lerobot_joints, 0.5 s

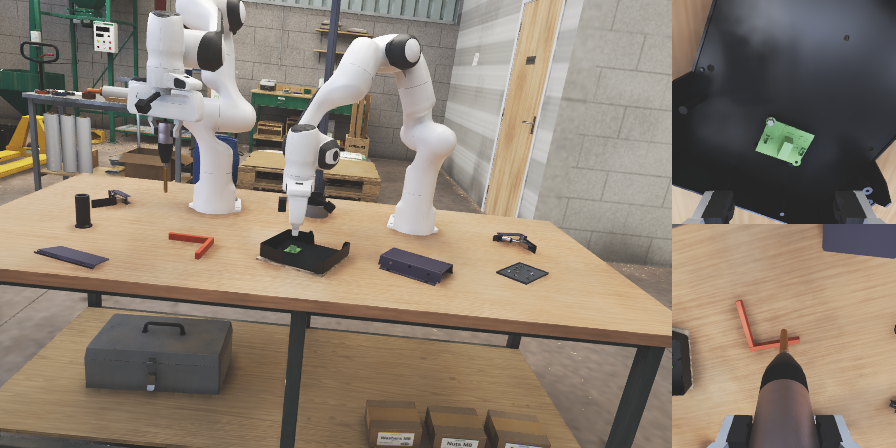R joints 18 -20 -21 139 -8 60 16, 499 -390 329, 0 0 -100, -24 -97 0, 37. L joints 67 25 -19 127 16 30 -49, 434 -42 87, 0 0 -100, 100 9 0, 60. Camera 1781 46 527, -95 2 -30, -1 99 10
{"right_j1.pos": 18.0, "right_j2.pos": -19.6, "right_j3.pos": -20.6, "right_j4.pos": 138.7, "right_j5.pos": -7.8, "right_j6.pos": 59.9, "right_j7.pos": 16.2, "right_grip.pos": 46, "left_j1.pos": 67.5, "left_j2.pos": 25.3, "left_j3.pos": -19.4, "left_j4.pos": 126.8, "left_j5.pos": 16.0, "left_j6.pos": 30.2, "left_j7.pos": -48.7, "left_grip.pos": 75}

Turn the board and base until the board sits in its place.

{"right_j1.pos": 18.0, "right_j2.pos": -19.7, "right_j3.pos": -20.6, "right_j4.pos": 138.6, "right_j5.pos": -7.8, "right_j6.pos": 60.1, "right_j7.pos": 16.2, "right_grip.pos": 34, "left_j1.pos": 62.0, "left_j2.pos": 25.5, "left_j3.pos": -14.1, "left_j4.pos": 126.9, "left_j5.pos": 12.5, "left_j6.pos": 28.7, "left_j7.pos": -68.2, "left_grip.pos": 75}
